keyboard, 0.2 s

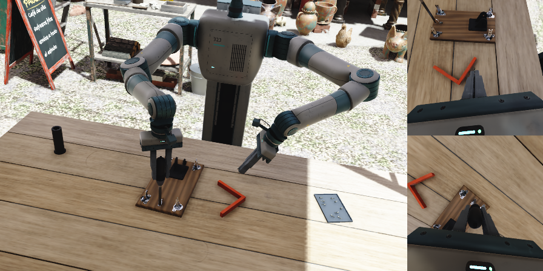R -82 824 1012, 0 100 0, -96 0 -29, 33. L 216 885 1146, -47 88 10, 7 -7 100, 2. Base. Camera 982, 4 54 84, 100 -8 0

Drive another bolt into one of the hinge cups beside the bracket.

R> f1 x10 L> a30 r2 w5 k2 e3 j3 x2
